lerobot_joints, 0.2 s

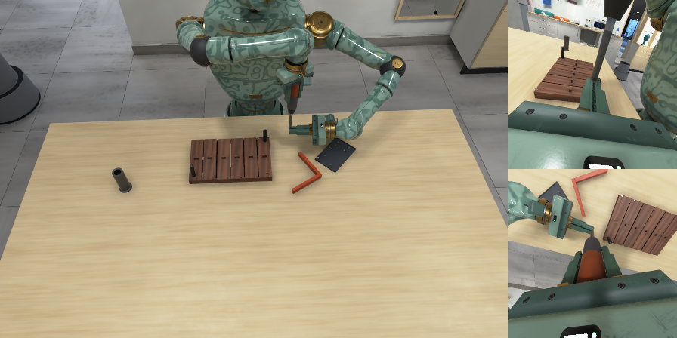R joints 128 -10 -83 72 -112 124 12, 438 119 297, 1 0 -100, 50 -87 1, 34. L joints 75 64 -87 108 -27 58 -124, 441 129 127, -9 -99 -9, -100 9 0, 3. Torso joints 206. Base. Camera 1361 -21 1190, -58 0 -82, 2 100 -1
{"right_j1.pos": 128.3, "right_j2.pos": -9.8, "right_j3.pos": -83.0, "right_j4.pos": 72.1, "right_j5.pos": -111.8, "right_j6.pos": 123.8, "right_j7.pos": 12.0, "right_grip.pos": 31, "left_j1.pos": 75.0, "left_j2.pos": 64.4, "left_j3.pos": -86.6, "left_j4.pos": 107.6, "left_j5.pos": -26.7, "left_j6.pos": 57.7, "left_j7.pos": -124.5, "left_grip.pos": 3, "t1.pos": 205.9, "forward.pos": 0.0, "left.pos": 0.0, "turn_left.pos": 0.0}

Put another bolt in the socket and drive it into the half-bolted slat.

{"right_j1.pos": 127.9, "right_j2.pos": -9.7, "right_j3.pos": -83.0, "right_j4.pos": 72.4, "right_j5.pos": -111.9, "right_j6.pos": 123.6, "right_j7.pos": 12.4, "right_grip.pos": 0, "left_j1.pos": 74.3, "left_j2.pos": 64.2, "left_j3.pos": -86.4, "left_j4.pos": 107.3, "left_j5.pos": -26.3, "left_j6.pos": 57.9, "left_j7.pos": -125.3, "left_grip.pos": 16, "t1.pos": 206.0, "forward.pos": 0.0, "left.pos": 0.0, "turn_left.pos": 0.0}
